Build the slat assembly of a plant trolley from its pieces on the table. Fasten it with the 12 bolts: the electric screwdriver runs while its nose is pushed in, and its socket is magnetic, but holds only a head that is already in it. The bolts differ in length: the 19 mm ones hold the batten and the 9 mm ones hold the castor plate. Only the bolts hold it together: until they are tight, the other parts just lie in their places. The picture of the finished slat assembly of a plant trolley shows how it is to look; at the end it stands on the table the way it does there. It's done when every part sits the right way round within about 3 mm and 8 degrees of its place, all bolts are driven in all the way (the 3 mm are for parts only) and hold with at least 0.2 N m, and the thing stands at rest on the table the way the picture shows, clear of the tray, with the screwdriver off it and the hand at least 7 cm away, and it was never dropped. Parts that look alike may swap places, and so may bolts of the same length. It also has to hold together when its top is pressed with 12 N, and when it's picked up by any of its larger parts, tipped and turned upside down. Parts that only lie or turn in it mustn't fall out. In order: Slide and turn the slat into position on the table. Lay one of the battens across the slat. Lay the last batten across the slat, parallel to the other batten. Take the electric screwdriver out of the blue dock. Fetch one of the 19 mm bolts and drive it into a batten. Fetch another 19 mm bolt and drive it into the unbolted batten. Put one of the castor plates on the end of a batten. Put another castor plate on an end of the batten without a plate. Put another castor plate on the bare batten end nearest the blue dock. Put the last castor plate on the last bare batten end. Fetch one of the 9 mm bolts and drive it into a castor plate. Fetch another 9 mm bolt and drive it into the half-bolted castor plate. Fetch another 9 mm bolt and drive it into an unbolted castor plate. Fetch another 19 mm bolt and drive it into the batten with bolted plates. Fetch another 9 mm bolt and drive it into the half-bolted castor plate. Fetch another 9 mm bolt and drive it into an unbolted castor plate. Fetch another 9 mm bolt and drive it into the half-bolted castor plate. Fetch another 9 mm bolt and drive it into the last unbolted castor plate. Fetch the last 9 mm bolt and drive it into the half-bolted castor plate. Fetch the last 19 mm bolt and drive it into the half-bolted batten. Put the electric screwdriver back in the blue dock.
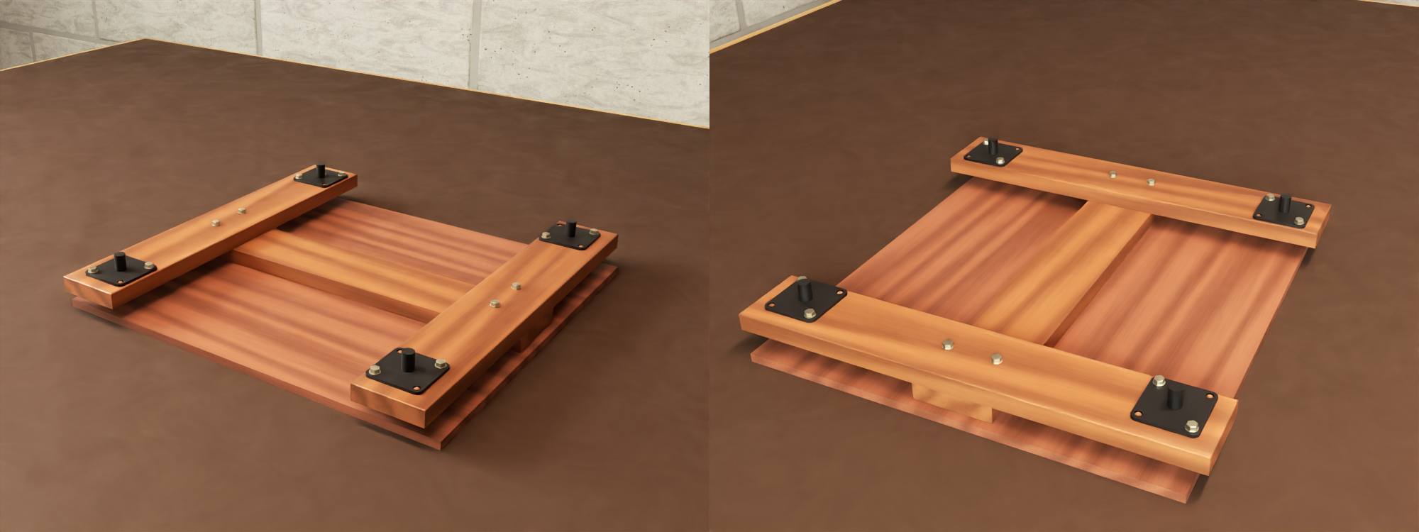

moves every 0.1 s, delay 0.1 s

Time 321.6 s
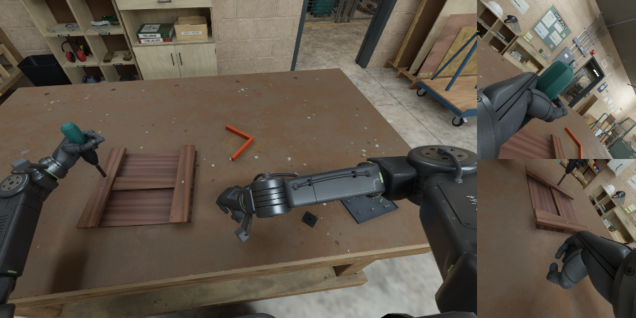C549 R496634317501600499424501565004t515528591i515552592m505536562r492534555l482533550e588578305 L407602360593496535536513407000t514475605i517469598m505464569r492468566l480469565e398608252

hold
Le547526521
hold
L500506500
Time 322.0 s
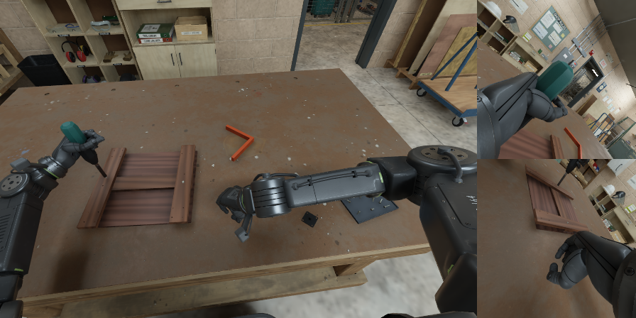C549 R496634317501600499424501565004t515528591i515552592m505536562r492534555l482533550e588578306 L408601360594495535535514407000t514475605i517469598m505464569r492468566l480469565e400610253

L501505501
hold
hold
L501503499
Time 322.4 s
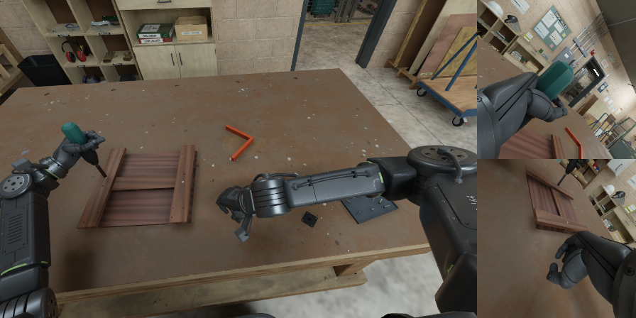C549 R496634317501600499424501565004t515528591i515552592m505536562r492534555l482533550e588578305 L407602361593496535536513407000t514475605i517469598m505464569r492468566l480469565e409615258

hold
L501504499
hold
hold
